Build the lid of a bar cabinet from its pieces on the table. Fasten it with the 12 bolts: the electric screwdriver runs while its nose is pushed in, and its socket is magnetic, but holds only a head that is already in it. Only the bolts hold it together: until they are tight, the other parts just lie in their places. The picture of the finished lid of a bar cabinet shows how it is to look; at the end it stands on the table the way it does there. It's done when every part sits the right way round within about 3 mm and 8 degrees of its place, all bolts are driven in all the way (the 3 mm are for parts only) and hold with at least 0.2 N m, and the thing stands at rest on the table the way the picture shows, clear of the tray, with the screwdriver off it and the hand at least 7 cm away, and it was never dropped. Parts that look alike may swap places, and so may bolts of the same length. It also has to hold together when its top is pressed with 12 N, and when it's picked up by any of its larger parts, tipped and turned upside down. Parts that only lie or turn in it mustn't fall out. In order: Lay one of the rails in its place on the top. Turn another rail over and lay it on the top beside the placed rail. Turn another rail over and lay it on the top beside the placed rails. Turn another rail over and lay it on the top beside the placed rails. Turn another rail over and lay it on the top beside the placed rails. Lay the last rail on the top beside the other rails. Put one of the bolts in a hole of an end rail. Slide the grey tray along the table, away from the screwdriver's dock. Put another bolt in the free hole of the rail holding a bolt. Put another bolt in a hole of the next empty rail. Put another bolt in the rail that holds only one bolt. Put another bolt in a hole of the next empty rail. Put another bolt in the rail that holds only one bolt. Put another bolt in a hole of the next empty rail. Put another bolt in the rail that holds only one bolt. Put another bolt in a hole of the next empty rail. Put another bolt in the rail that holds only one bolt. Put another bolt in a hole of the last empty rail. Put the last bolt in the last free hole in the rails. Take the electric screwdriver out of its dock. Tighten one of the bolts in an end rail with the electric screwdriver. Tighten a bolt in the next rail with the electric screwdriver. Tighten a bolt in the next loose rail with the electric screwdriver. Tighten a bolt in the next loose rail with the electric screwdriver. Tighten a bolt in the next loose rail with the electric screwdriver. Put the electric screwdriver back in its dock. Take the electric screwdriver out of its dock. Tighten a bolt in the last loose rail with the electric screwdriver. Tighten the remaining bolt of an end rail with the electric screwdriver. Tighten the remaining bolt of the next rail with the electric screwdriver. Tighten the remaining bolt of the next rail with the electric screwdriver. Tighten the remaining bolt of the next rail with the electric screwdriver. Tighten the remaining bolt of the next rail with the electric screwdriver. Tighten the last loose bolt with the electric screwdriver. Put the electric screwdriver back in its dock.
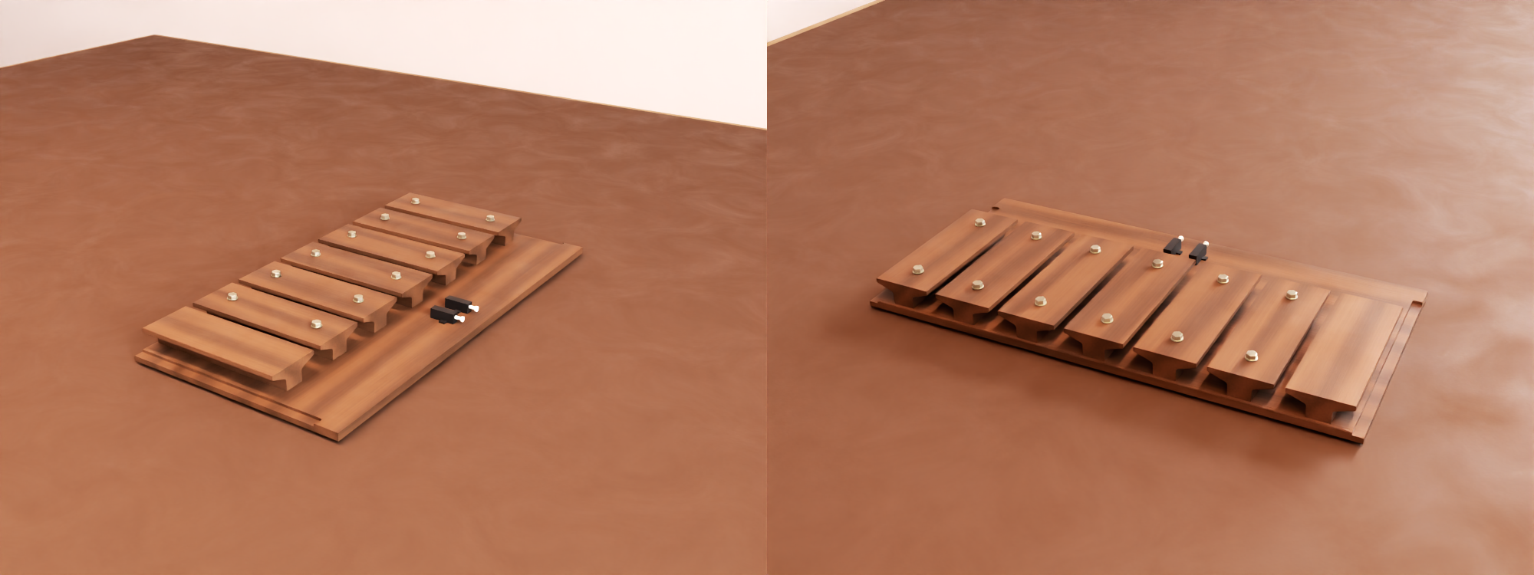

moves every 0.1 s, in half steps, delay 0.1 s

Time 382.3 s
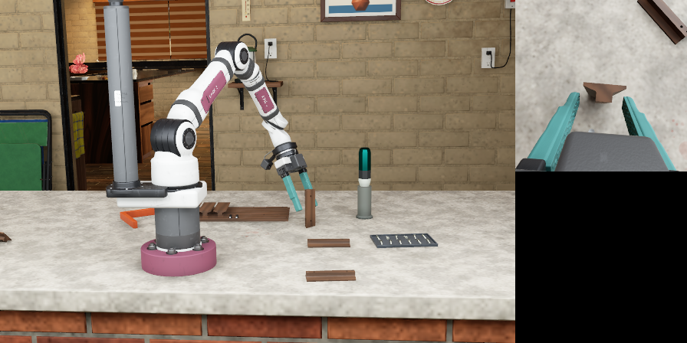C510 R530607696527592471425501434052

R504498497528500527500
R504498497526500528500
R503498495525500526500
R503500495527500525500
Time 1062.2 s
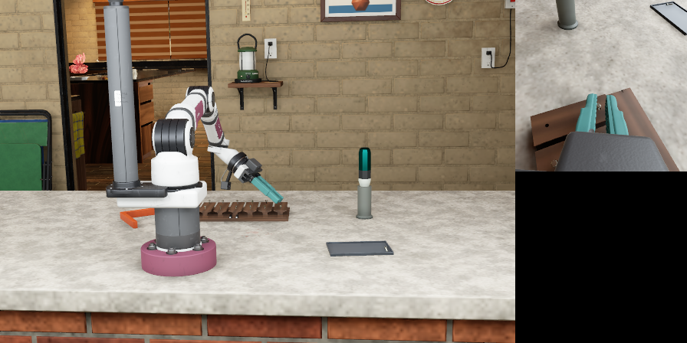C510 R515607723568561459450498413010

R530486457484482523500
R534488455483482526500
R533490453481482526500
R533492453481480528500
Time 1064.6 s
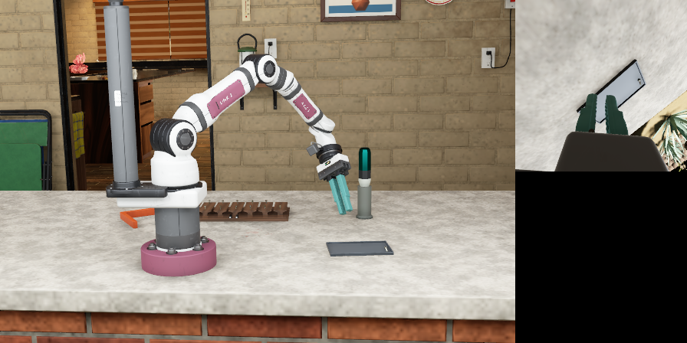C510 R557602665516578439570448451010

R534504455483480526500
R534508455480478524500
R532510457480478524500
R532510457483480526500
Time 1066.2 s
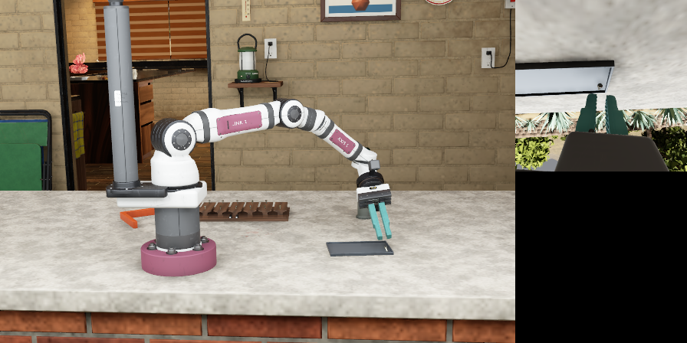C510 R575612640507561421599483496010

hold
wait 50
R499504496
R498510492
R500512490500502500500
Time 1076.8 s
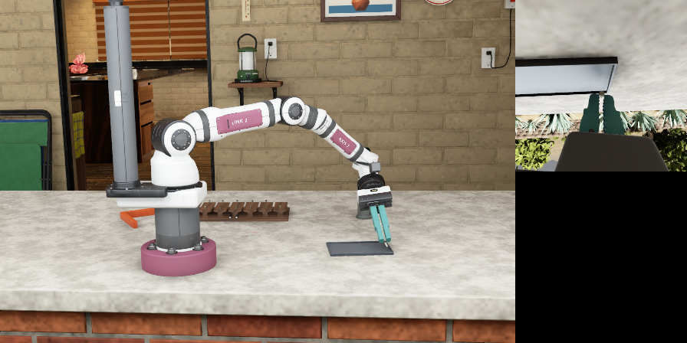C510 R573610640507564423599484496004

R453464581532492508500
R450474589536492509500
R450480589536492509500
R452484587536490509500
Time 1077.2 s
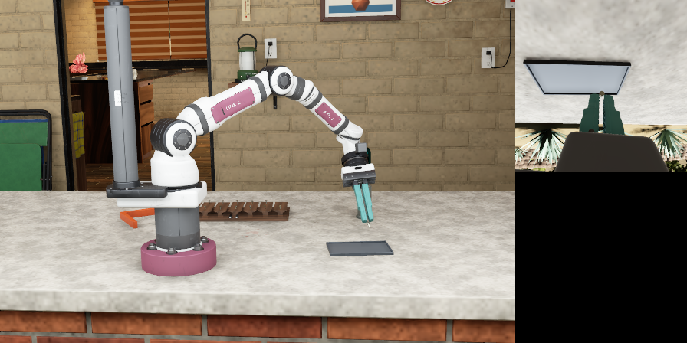C510 R564603656509580440599488499004

R450484587536490509500
R452486589536490509500
R455488590536492509500
R455490590538490509500
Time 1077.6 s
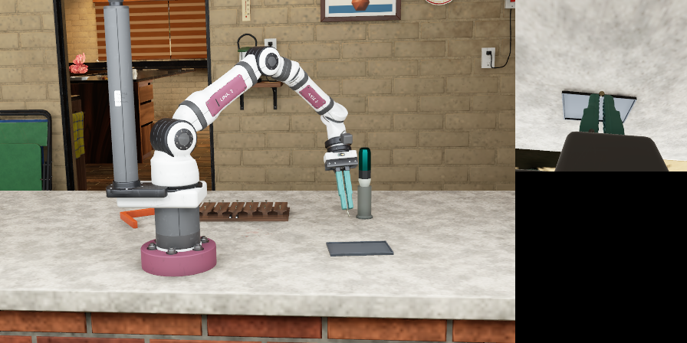C510 R555600675508592462600493504004

R453490593538490509500
R453494593538490509500
R453498591536490509500
R450498589538490509500
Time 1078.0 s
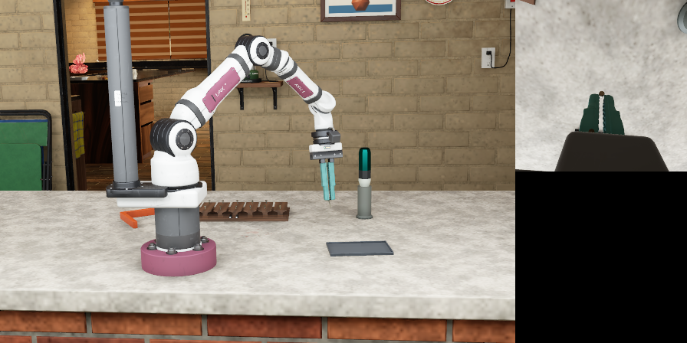C510 R545599694505599488599496510004

R452496587538490509500
R450496587538490507500
R446498588536490507500
R448500586536490507500
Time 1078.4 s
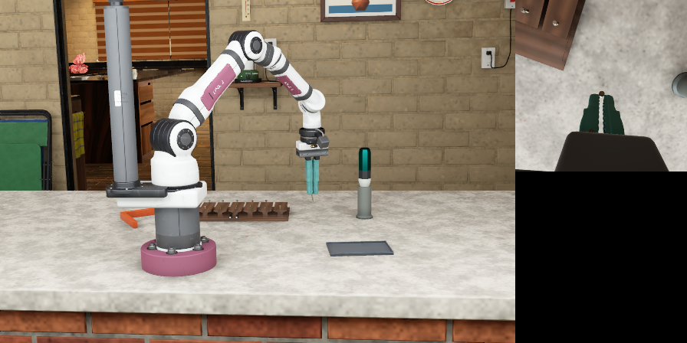C510 R535599712500599514599498516004

R451502581536490507500
R454506576534490508500
R457508572530492508500
R462510567528492507500
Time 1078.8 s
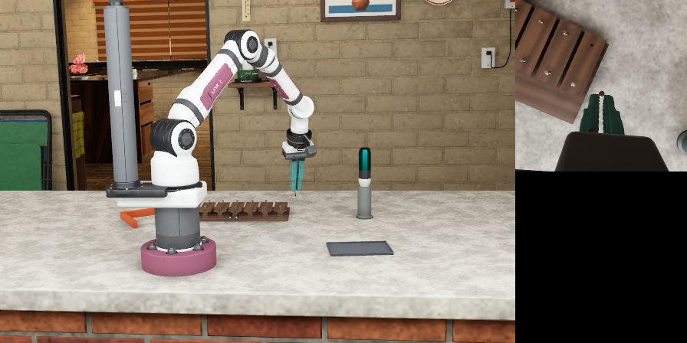C510 R525600729494593536597498523004

R467512561525492505500
R475514548521494504500
R482520534515496503500
R490522520
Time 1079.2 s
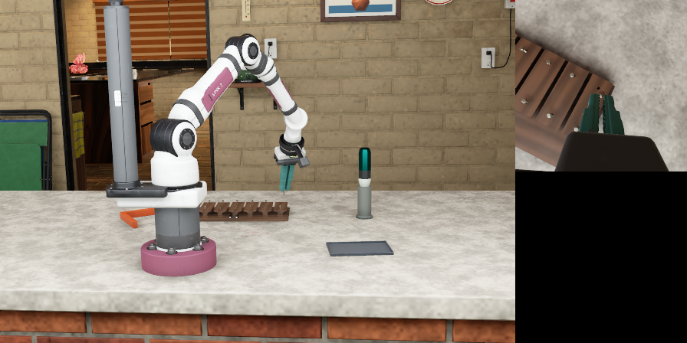C510 R519603740489586550596497526004

R496522509504500499500
R498514502
hold
hold
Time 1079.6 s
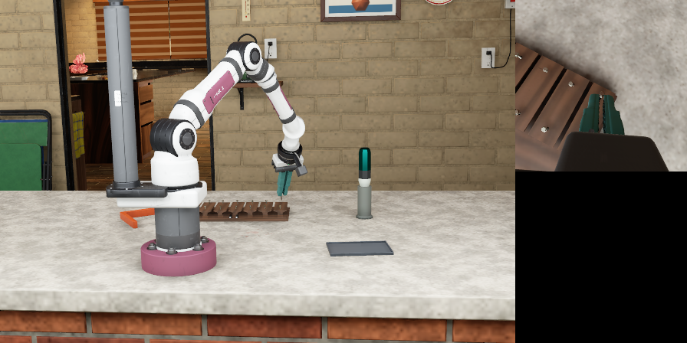C510 R518607742489584552596496527004

hold
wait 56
R500502500499500504500
R500504500496500509500
R502504500494500511500
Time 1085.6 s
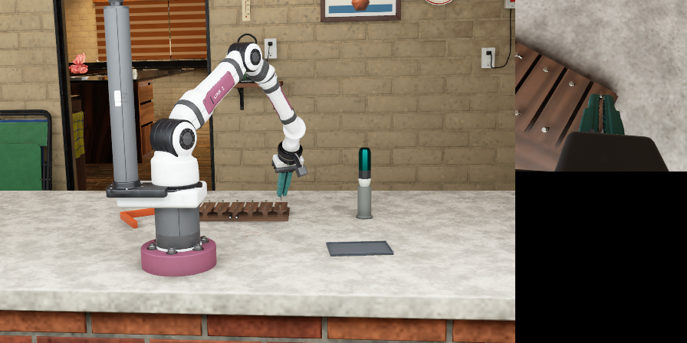C510 R518607742486585551596500527004

R502504500495500507500
R500506500
R500506502
R500506502
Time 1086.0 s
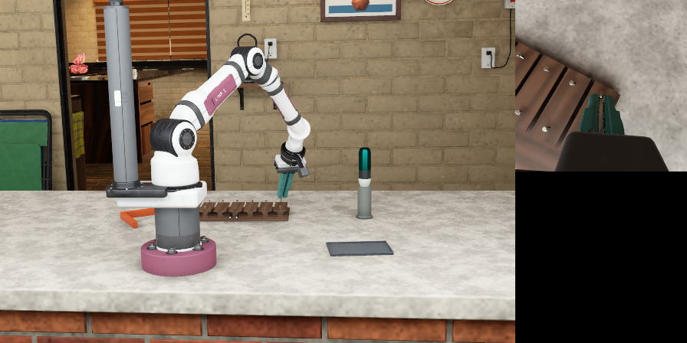C510 R518608742483585549596503527004

R500506500
R500508500
R502510500
R500500500
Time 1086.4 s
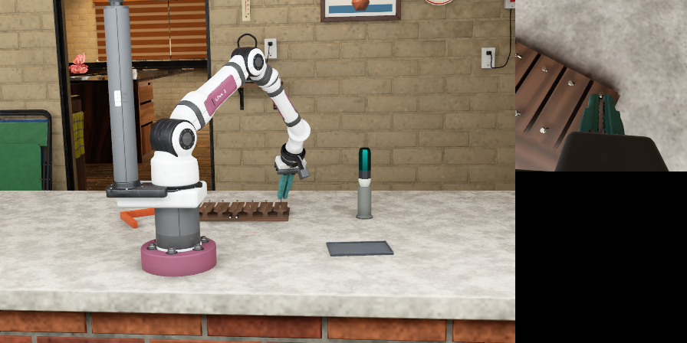C510 R518609742483585550596503527004

hold
hold
hold
hold
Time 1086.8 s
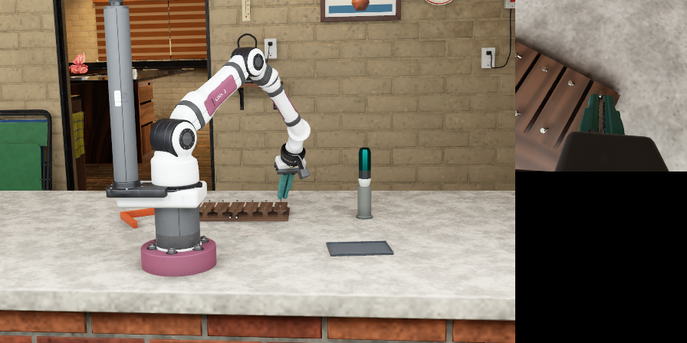C510 R518609742483585549596503527004

hold
hold
hold
hold
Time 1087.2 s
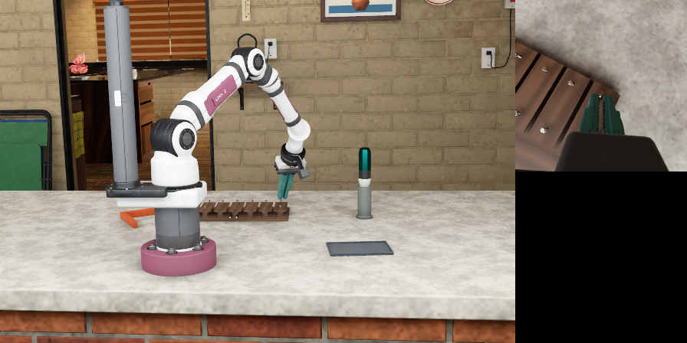C510 R518609742483585549596503527004

hold
hold
hold
R500496500
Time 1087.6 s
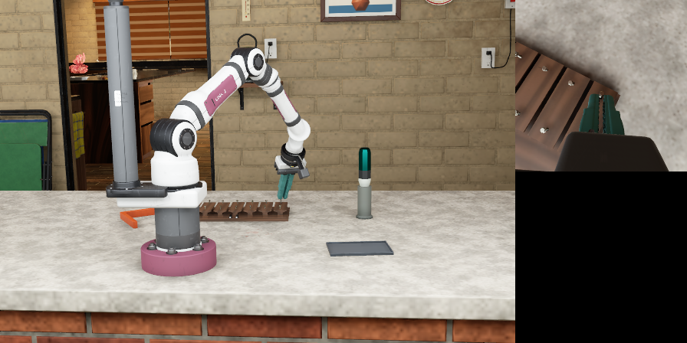C510 R518609742483585549596503527004

R500494500
R500492500
R500494500
hold
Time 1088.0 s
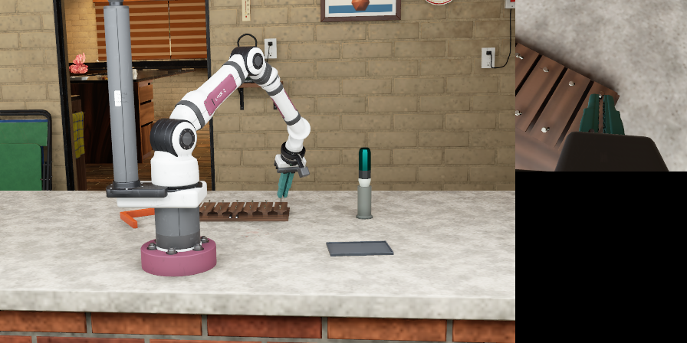C510 R518608742483585549596503527004

hold
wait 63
R500502500503500495500
R500504500502500491500
R500506498
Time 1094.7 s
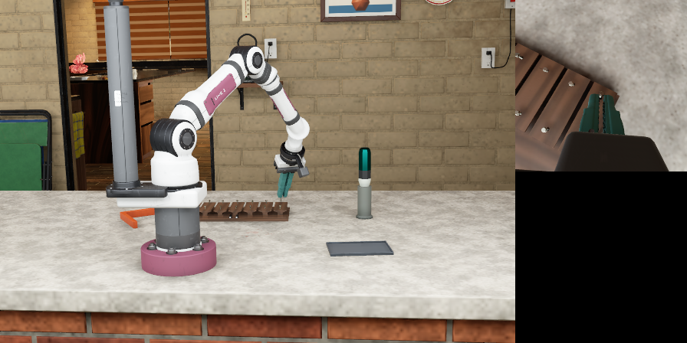C510 R518608742486585550596500527004

hold
R500504500
R500504502
R500506500
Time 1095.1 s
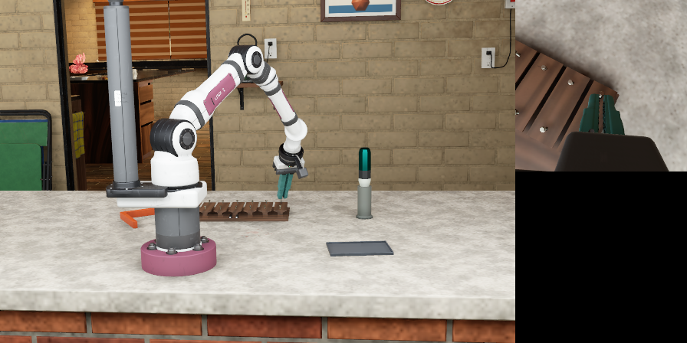C510 R518609742486585550596500527004

R500508500
R500510500
R500510500
R500512498
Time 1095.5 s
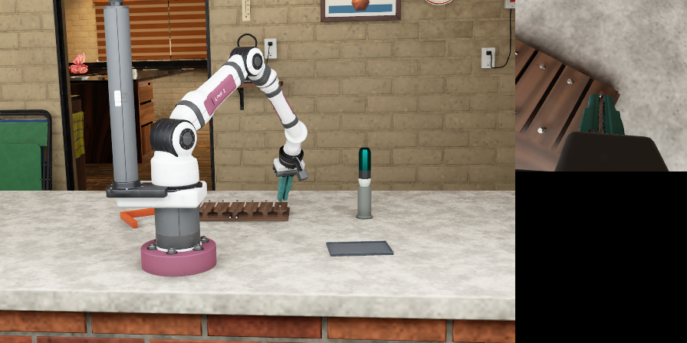C510 R518611742486585550596500527004

R500510498
R500506500
hold
hold
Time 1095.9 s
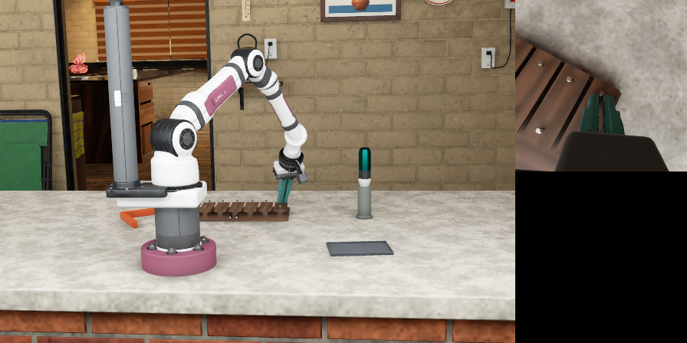C510 R518612742487585550596499527004

hold
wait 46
R500500500500500500514
R500500500500500500506
hold
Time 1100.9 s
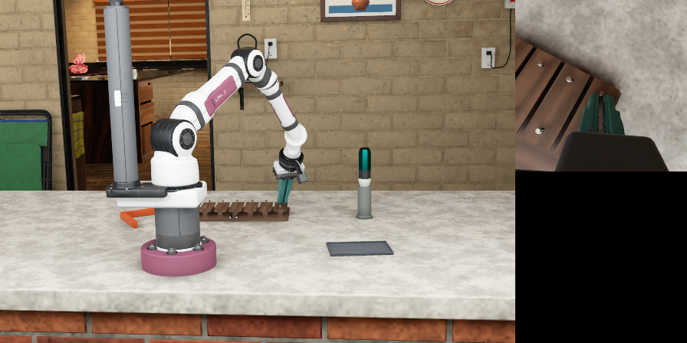C510 R518612742487585550596499527011

hold
R500494500
R500480498
R502460498500500500540
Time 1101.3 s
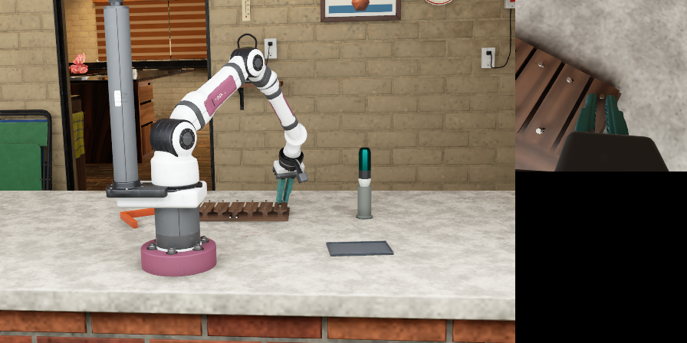C510 R518610742487585550596499527010

R506436497500502500540
R511420494500506502540
R518412490498512502540
R530408486496518503529
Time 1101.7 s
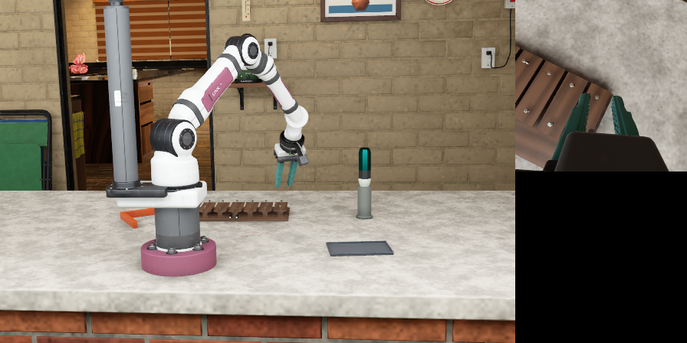C510 R520595740489585551597500522040

R541408480494526503500
R548416474494532503500
R550430474494534503500
R554442475494536503500
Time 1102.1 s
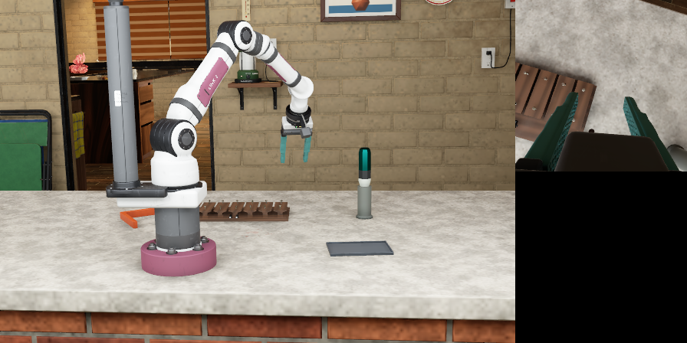C510 R530577735498587549600502501055

R556452473494536503500
R557462470494536503500
R554470473492536502500
R554476475492536502500
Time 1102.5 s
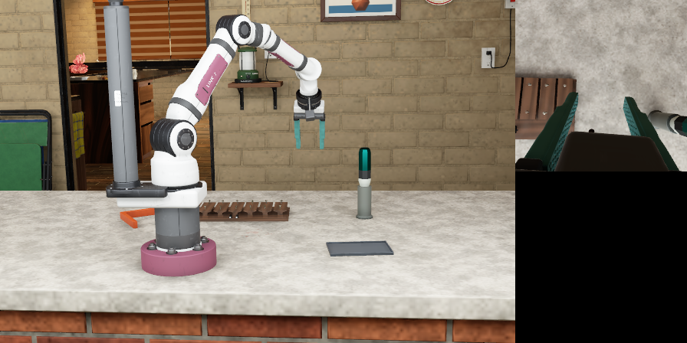C510 R541569729508589544597504475055

R557478477494536501500
R556482475494536503500
R556488473494536503500
R556492473494536501500
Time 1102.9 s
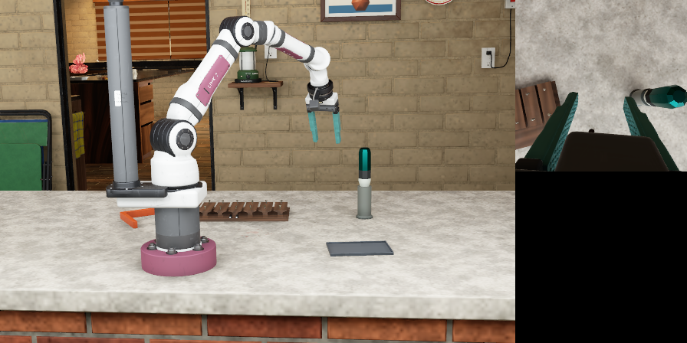C510 R553565722517591537587505450055

R554496473494536501500
R554498473494536501500
R552502473494534501500
R544504477494532501500
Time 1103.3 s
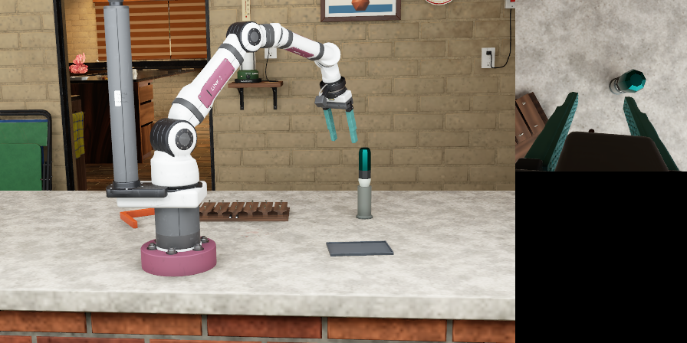C510 R563564716523593528571503429055

R539510480494528501500
R530514486496520501500
R519518492498512500500
R508516498
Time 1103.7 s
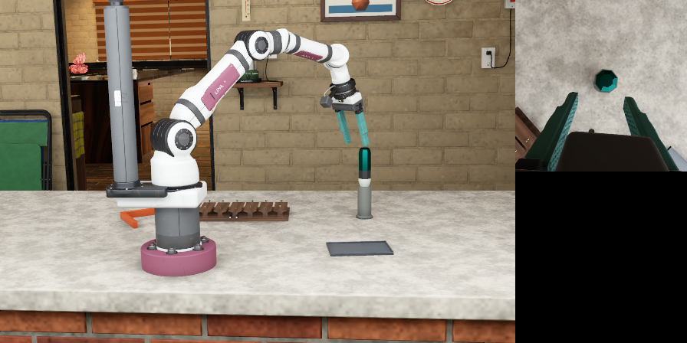C510 R569567713526594521559502419055

hold
R500502502
hold
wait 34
R502504500
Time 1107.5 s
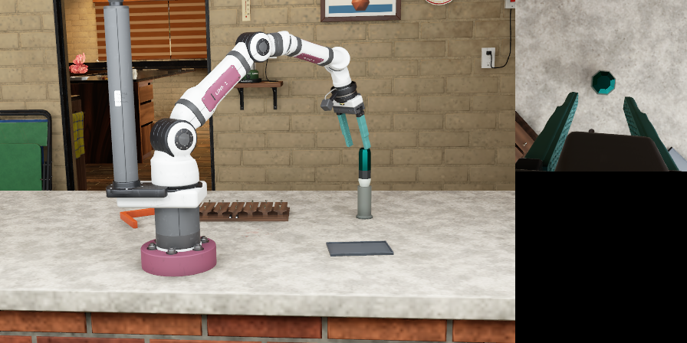C510 R570568713526594521559502419055

R504516501
R509532504
R514546509
R519554513
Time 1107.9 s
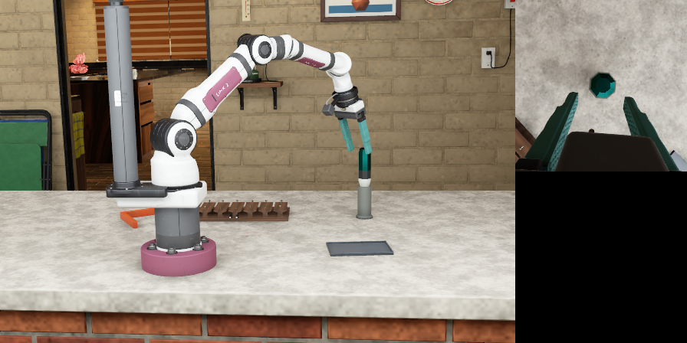C510 R572574714526594521559501419055

R519556513502502498500
R517556513
R513548512
R512536508500500500500
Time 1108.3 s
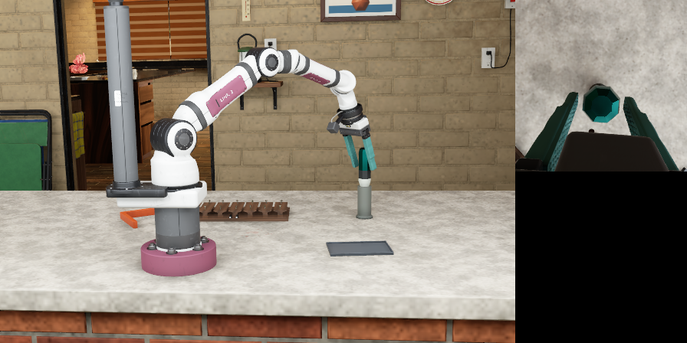C510 R575585716527594521558501419055

R509524506
R505516505
R503506504
hold
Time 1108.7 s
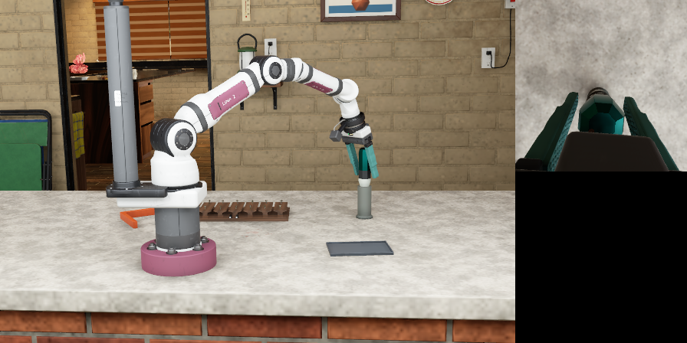C510 R576590717527594521558501419055

hold
R500500500500500500460
R500500500500500500460
R500500500500500500460
R500500500500500500460
R500500500500500500465
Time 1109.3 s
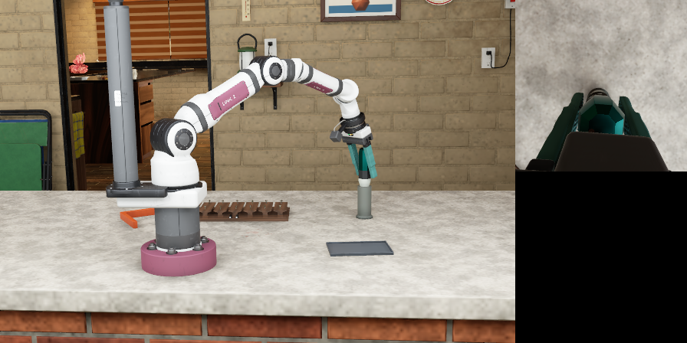C510 R576590718527594521558502419033

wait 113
R502500498
R502494498
R500486498
R500476498
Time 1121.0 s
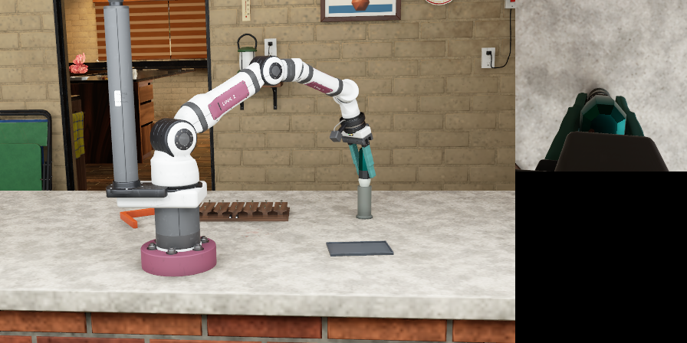C510 R576589718526594521558502419033

R498466500
R500452500
R502438502
R500430502
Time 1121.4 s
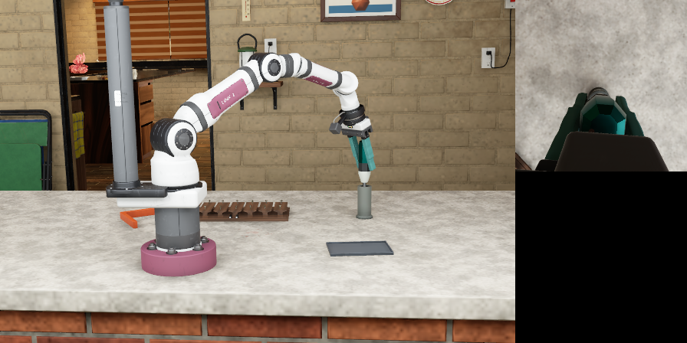C510 R576581717527594521558501419033

R498432500
R494434501500498500500
R486438503500496500500
R460456506500488500500
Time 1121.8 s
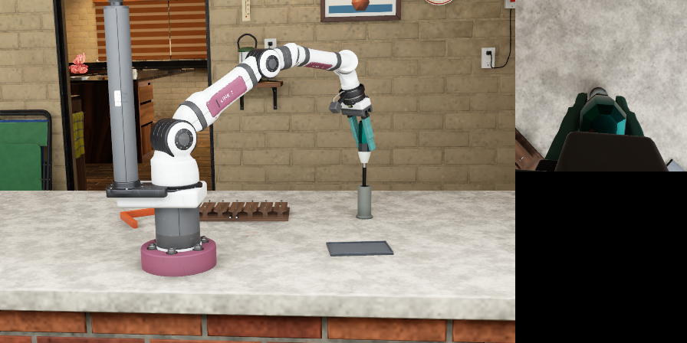C510 R575567718527594521559501419033

R435476511500482500500
R412488511500478500500
R402492511500474500500
R394498513498472500500
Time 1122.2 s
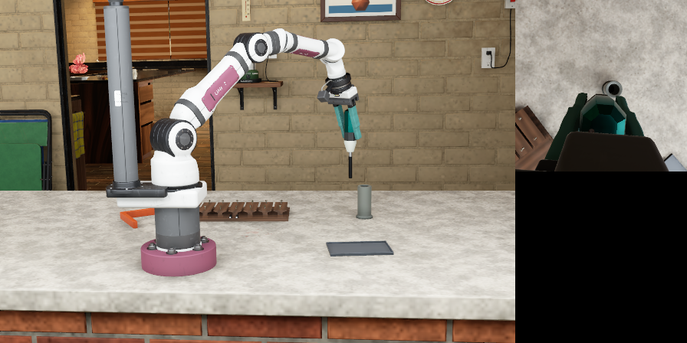C510 R561562720525594525569501428033

R391506513498472502500
R389514516498472502500
R391520517498472502500
R397532516498472502500
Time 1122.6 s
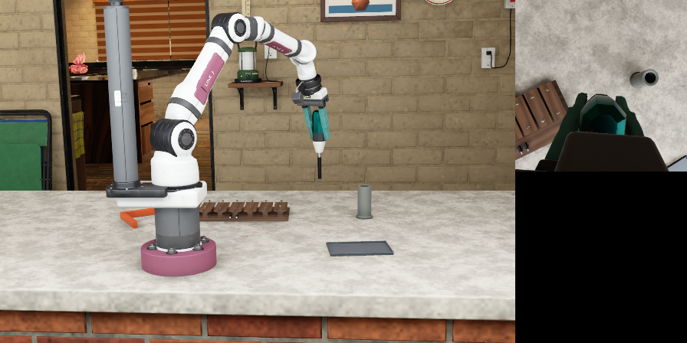C510 R539564724520594529582500443033

R407544514500474502500
R429554512500480502500
R453556509498486502500
R474548503
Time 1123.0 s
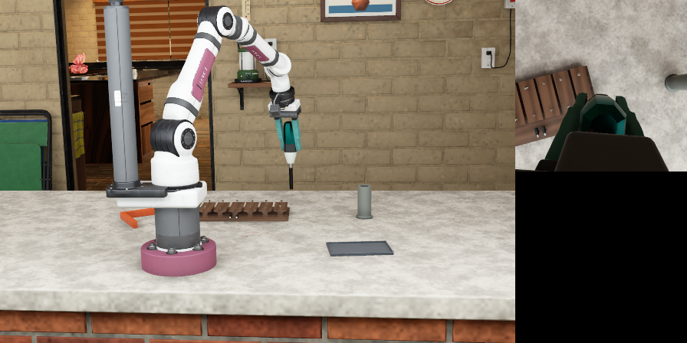C510 R522574727514594531590501457033

R490536500500496500500
R498518498
hold
hold
